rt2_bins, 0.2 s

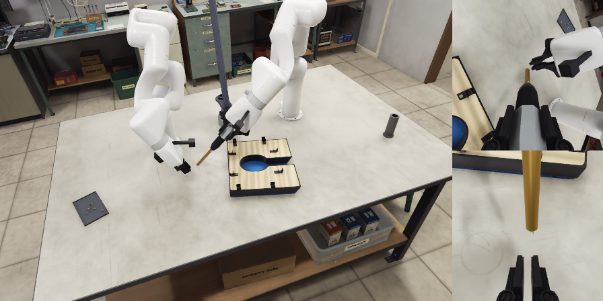R 364 -300 105, 8 45 -89, 98 -19 0, 8. L 396 -125 246, -11 -67 -74, -50 -60 62, 29. Camera 1276 -384 923, -74 21 -64, 32 95 -6

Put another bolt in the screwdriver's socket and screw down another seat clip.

0 128 128 128 128 128 128 229 138 141 142 147 126 144 252
